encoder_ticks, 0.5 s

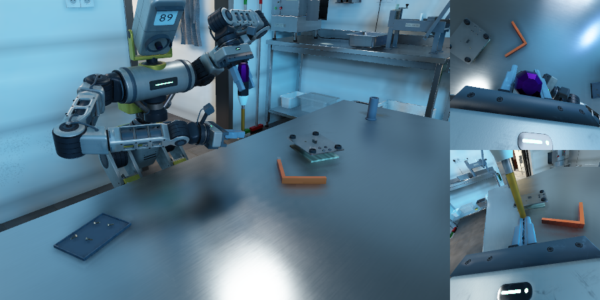R joints 74 42 -85 110 -64 12 -39, 458 51 113, 26 95 -18, 97 -26 0, 1. L joints 134 23 -100 96 -79 85 -106, 470 60 269, 51 3 -86, 5 -100 0, 32. Torso joints 231. Base. Camera 1217 -691 521, -68 61 -40, 67 75 0
2895,2524,1080,3295,1319,2183,1602,1,3568,2310,911,3146,1145,3019,844,32,231,0,0,2048

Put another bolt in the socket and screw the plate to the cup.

2894,2524,1080,3295,1319,2183,1602,16,3569,2310,913,3142,1148,3023,841,22,231,0,0,2048
